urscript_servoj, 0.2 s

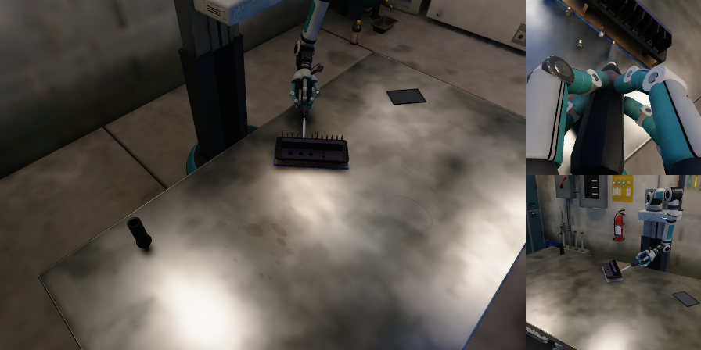R joints -39 75 118 -98 65 -57, 438 21 76, 59 -68 -44, -81 -52 -28, 26, tips 0 -22 143, 14 -5 143, 4 17 142, -19 15 144, -25 -11 145. Torso joints 832. Base. Camera 1103 -917 973, -45 47 -76, 73 69 -1
servoj([-0.6874, 1.3135, 2.0586, -1.7101, 1.1268, -0.9933])
rq_move(213)
set_thumb([0.000, -0.022, 0.143])
set_index([0.014, -0.005, 0.143])
set_middle([0.004, 0.017, 0.142])
set_ring([-0.019, 0.015, 0.144])
set_little([-0.025, -0.011, 0.145])
set_torso([0.832])
set_base([0.000, 0.000, 0.0000])

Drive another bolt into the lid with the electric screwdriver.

servoj([-0.6812, 1.3162, 2.0559, -1.7156, 1.1305, -0.9935])
rq_move(238)
set_thumb([-0.003, 0.002, 0.127])
set_index([-0.012, 0.003, 0.123])
set_middle([-0.005, -0.009, 0.123])
set_ring([0.002, -0.018, 0.114])
set_little([0.013, 0.007, 0.113])
